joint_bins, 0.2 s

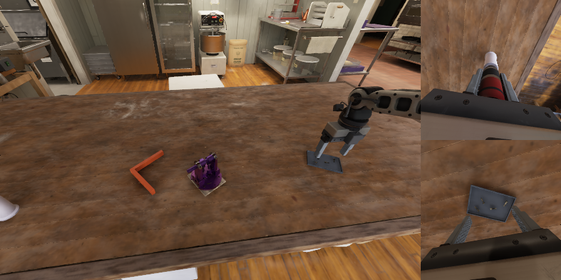R joints 97 58 -122 62 -74 69 0, 492 -488 55, 0 0 -100, -1 -100 0, 89. L joints 116 73 -122 73 -81 85 -93, 434 533 155, 0 0 -100, -100 1 0, 37. Torso joints 355. Base. Camera 124 -11 477, 75 -10 -65, -13 -99 0

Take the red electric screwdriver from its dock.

128 127 128 126 129 129 130 184 129 128 129 127 128 130 128 0 128 128 128 128
